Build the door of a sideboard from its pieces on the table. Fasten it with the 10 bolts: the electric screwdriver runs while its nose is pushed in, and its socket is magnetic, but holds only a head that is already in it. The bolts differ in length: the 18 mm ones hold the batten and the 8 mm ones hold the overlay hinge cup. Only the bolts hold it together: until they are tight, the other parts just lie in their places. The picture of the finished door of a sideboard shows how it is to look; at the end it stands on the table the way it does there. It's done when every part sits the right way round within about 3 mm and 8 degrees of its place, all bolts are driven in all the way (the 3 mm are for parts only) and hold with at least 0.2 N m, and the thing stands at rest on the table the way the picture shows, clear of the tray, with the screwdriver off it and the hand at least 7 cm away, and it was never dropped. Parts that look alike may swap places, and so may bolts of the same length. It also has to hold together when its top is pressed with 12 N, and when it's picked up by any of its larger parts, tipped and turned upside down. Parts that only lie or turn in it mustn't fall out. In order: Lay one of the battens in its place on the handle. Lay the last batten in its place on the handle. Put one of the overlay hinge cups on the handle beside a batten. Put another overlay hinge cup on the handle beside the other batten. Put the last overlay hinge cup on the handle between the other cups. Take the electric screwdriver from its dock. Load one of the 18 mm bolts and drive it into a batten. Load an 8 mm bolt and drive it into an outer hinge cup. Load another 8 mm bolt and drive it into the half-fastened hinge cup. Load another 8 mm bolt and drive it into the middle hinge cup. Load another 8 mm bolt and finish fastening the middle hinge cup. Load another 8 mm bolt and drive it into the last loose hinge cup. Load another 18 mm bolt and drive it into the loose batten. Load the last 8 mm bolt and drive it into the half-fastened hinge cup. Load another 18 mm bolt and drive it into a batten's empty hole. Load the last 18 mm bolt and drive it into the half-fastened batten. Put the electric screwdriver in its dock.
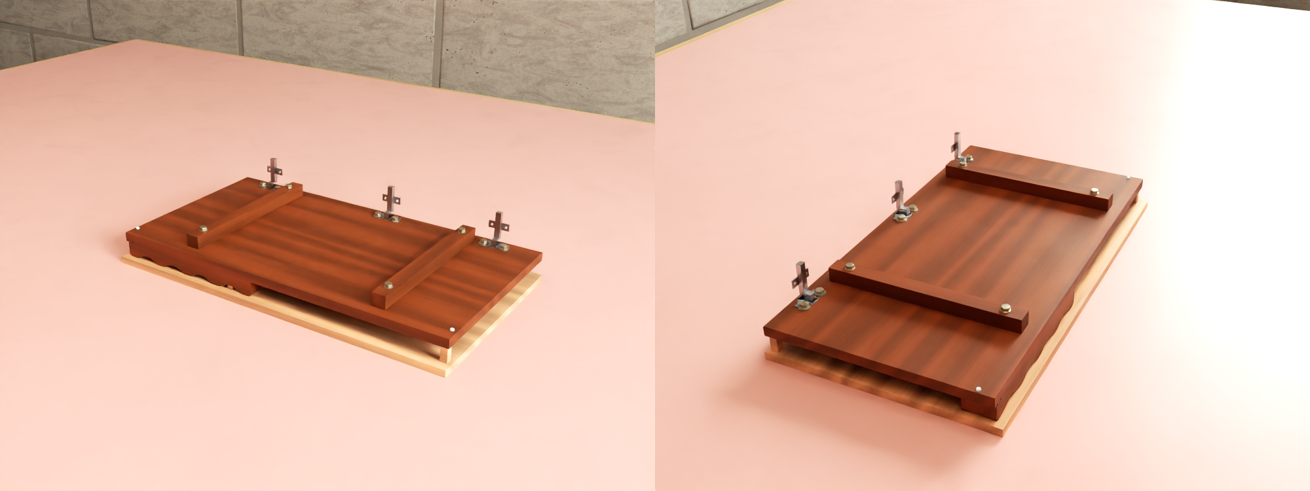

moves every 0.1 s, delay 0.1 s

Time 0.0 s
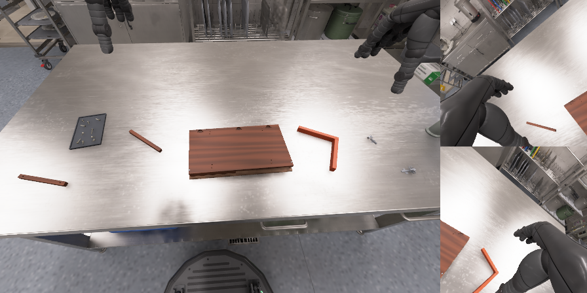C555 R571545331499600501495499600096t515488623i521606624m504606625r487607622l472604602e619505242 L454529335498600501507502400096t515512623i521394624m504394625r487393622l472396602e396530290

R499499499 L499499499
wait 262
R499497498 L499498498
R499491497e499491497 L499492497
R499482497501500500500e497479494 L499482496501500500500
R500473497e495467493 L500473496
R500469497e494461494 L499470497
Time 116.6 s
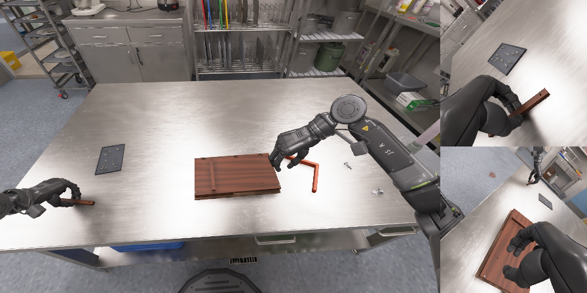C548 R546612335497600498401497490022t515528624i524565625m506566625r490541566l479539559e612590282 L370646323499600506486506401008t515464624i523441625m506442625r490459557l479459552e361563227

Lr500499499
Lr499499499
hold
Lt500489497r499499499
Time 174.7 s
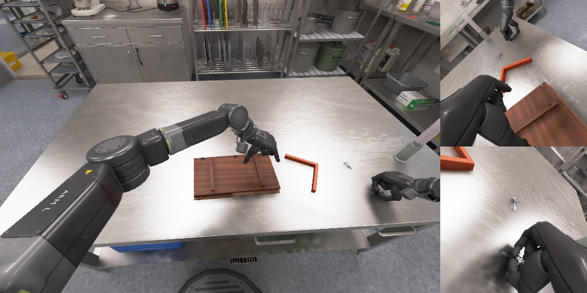C548 R641651334499600501492499600000t518535606i519554608m506544565r490542558l479541553e633557248 L536627352508600501400508495070t515511623i515396624m506456574r490460566l479461559e444576309

R499482500 L494486499499491497500t500488494i500512497
R498478500 L493482498499488497500t500490487i500512489
R493473501502501501500t500503499 L491479499498484497500t501490485i501513483
R485471503505501503500 L490477499497482496500t501490488i501511486
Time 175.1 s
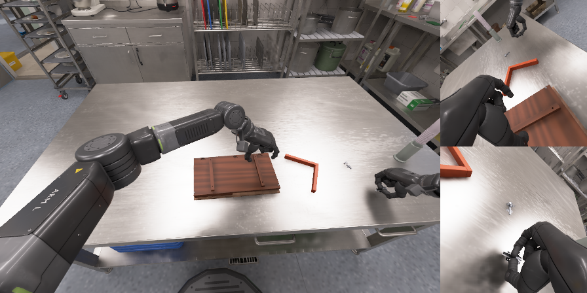C548 R640645334499600501492499600000t518536605i519553608m506544565r490542558l479541553e633551249 L534622352510599501402510484042t515491619i515413622m506456574r490460566l479461559e438574309

R473476506509502505500 L489477499497481495500t501488493i501510492
R463482509513503507500 L489477498497481495500t501490497i501510498
R457486510514504508500 L489478498497481495500t501489499i501511499e481484501
R454487511515505508500 L489479499496480496500t501492500i501511500
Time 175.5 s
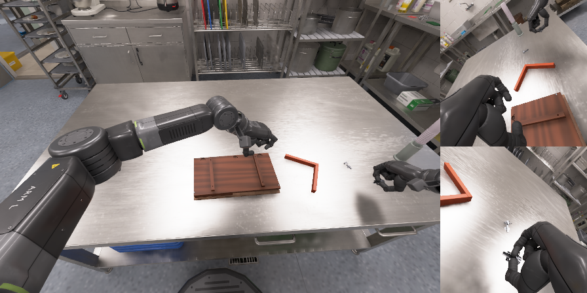C548 R632636337493599512495488599000t517536606i519553608m506544565r490542558l479541553e633542247 L531614352516599500410515460021t516478606i517428608m506456574r490460566l479461559e429570309

R453489510515505508500 L489480500495480496500i501505500
R453489511515505509500 L489482499495480496500i501504500
R452487512515505509500 L490483499495481495500t500502500
R452486511514505509500 L489484500495481495500t500497497i501510496m500500498r500500499l500500499
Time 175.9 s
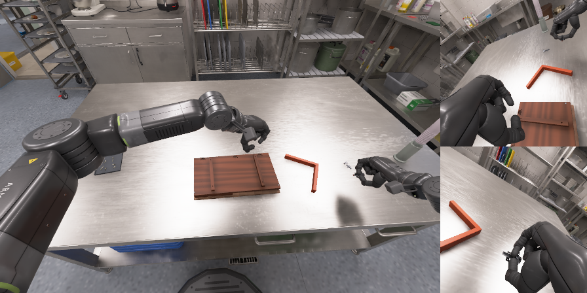C548 R614632341484593532504468595000t517536606i519553608m506544565r490542558l479541553e634546243 L527606353522598500425517436008t517470607i518437608m506456574r490460566l479461559e422565309

R451486510514506509500 L489485500494481495500t501487493i503517491m500500497r500500497l500500497
R452485509513506510500 L488486500494480496500t502479489i504521487m500500497
R452485508513506510500 L489487499494481496500t500502503i499493504m500500502r500500502l500500501
R453486507512506510500 L488487499494481496500t500505504m500500502r500500502l500500502
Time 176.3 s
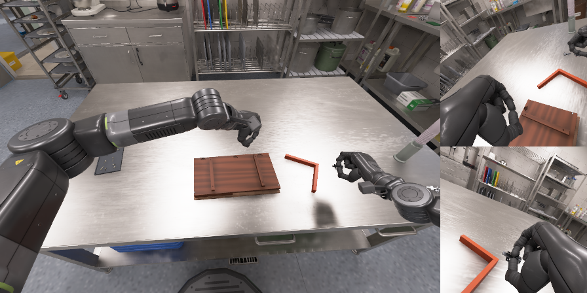C548 R595626346476583550517452586000t517536606i519553608m506544565r490542558l479541553e634552246 L522601353528596500445516418000t518462602i520450602m506456571r490460563l479461557e418565308

R451488507512506510500 L489488499493481496500m500500502r500500502e497495500
R451488507512507511500 L489489499492481496500t500503502m500500501r500500501l500500501
R451488507512507511500e490542520 L489490500492481496500
R452488506511507511500 L489491500492482496500
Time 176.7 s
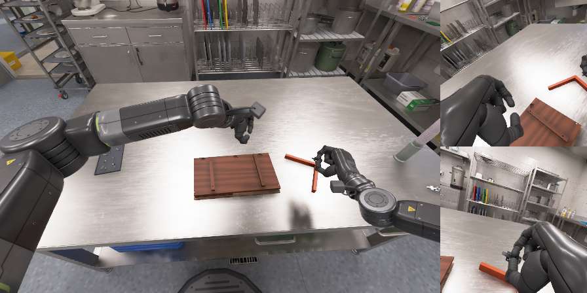C548 R574620350469568567533442574000t517536606i519553608m506544565r490542558l479541553e631567255 L518596353534594499472509404004t518467606i518439608m506456574r490460566l479461559e416563308

R451488504510507512500 L489492499492482497500
R450487503510507512500 L489493499492482497500
R451486503510507512500 L489494499492482496500
R451487502509507513500 L489496499491482496500
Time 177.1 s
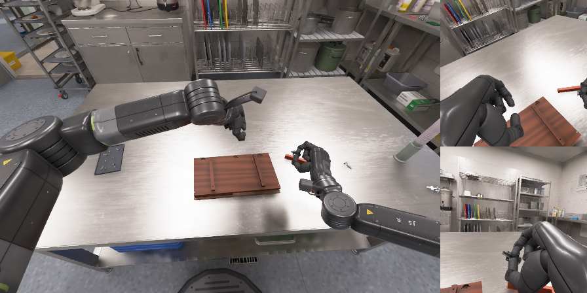C548 R558616352467555577547439564000t517536606i519553608m506544565r490542558l479541553e626581261 L514593353539592498493501400005t518467607i518439608m506456574r490460566l479461559e416563308

R450488501508507513500e461548524 L488497499490482496500
R452490500507507513500 L489498499490483497500
R455492499507507513500 L489498499491483497500
R459494498506506512500e457535515 L490499499491484497500e501498501
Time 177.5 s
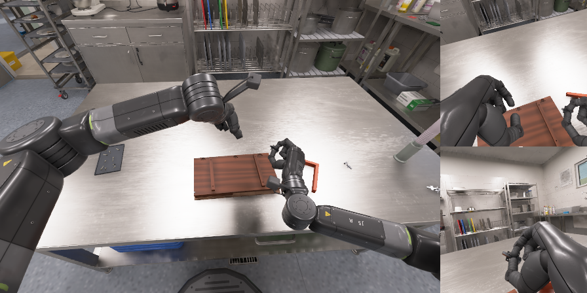C548 R539611353466540585563443552000t517537605i519552608m506544565r490542558l479541553e612600269 L509593353544590497518488402005t518467607i518439608m506456574r490460566l479461559e416563308

R463495497505505511500 L491500498492485497500
R467495497503504510500i500497499 L493503498493488497500
R472496497502504509500 L498509497494490498500
R477496498502503507500t500502500 L503513498495493498500
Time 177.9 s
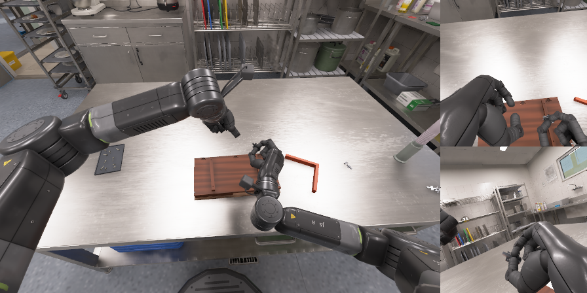C548 R525609352467529590576451543000t518537605i519552608m506544565r490542558l479541553e596613274 L506593353549587497536476410005t518467607i518439608m506456574r490460566l479461559e417564308

R481497499502502505500i501496498 L507515497497496499500
R486497499502502504500e483506506 L508514498
R490498498501501503500t501503499 L507510498
R493498498 L504506498
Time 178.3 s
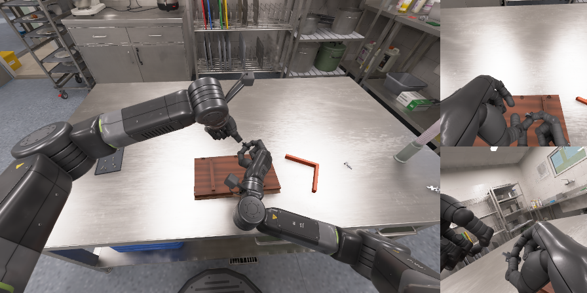C548 R517607352469524592581457539000t517537606i519552608m506544565r490542558l479541553e585618276 L508600352551586496542471414005t518467607i518439608m506456574r490460566l479461559e420567308

R496498499500500501500 L502502498
Rt500503499
R500499499
hold
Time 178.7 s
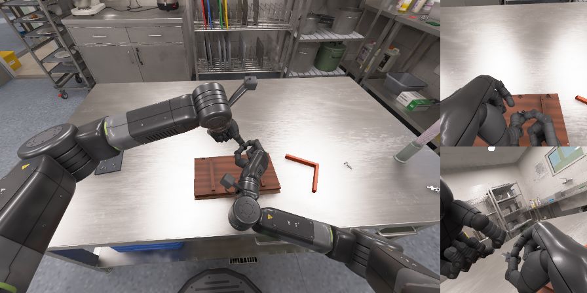C548 R515607352469524592582458539000t518537606i520552608m506544565r490542558l479541553e584618276 L509601352551586496541471414005t518467607i518439608m506456574r490460566l479461559e421568308

hold
hold
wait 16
L500501499499499498500
L501503499498499496500
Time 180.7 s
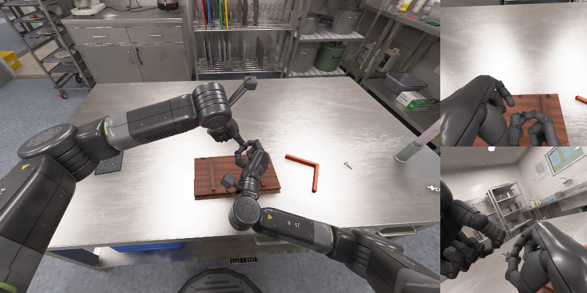C548 R516607351469524592582458539000t518537606i519552608m506544565r490542558l479541553e584618276 L509601352551586496541471414005t518467607i518439608m506456574r490460566l479461559e421568308

L501506500496499494500
L501506500496499494500
L502507499496499494500
L503506499498499495500
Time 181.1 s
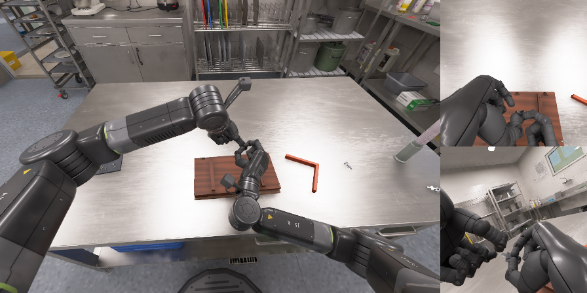C548 R516607351469524592582458539000t518537606i519552608m506544565r490542558l479541553e584618276 L510603352557582492540464416005t518467607i518439608m506456574r490460566l479461559e420571307

L504506498
L504506498499500499500
L504504498
L503503499
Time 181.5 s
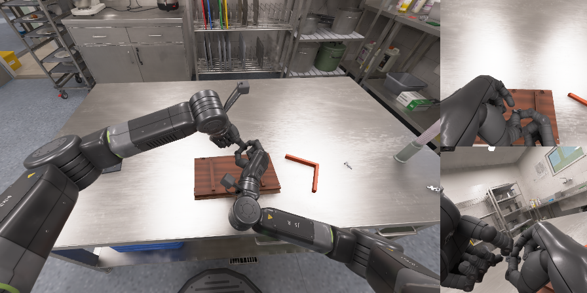C548 R516607351469524592582458539000t518537606i519552608m506544565r490542558l479541553e584618276 L512606352560579491540461417005t518467607i518439608m506456574r490460566l479461559e420574306

hold
hold
hold
hold
Lt500499500i500501500e508528493
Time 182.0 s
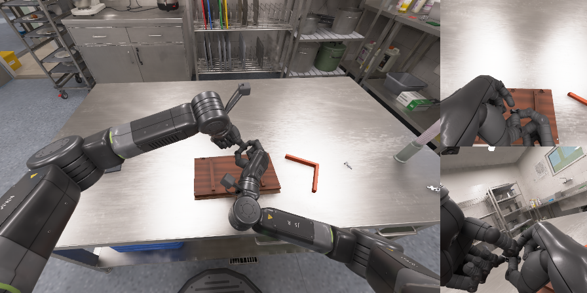C548 R516607351469524592582458539000t518537606i519552608m506544565r490542558l479541553e584618276 L513607352560579491539461417005t518467607i518439608m506456574r490460566l479461559e421574306

Lt499495500i500505500
L499500498
Lt500496500i501505500
Lt501502500i501505500
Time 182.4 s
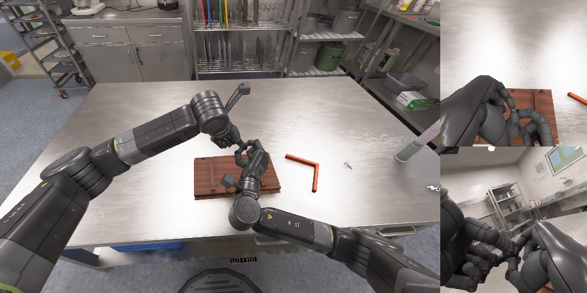C548 R516607351469524592582458539000t518537606i519552608m506544565r490542558l479541553e584618276 L513607352560579491539461417000t517463607i519443608m506456574r490460566l479461559e423581305

Lt501504499i501505499
Lt500502499i500501499
Lt500496498i500503498m500500498r500500498l500500499
Lt500493497i500504497m500500497r500500497l500500497
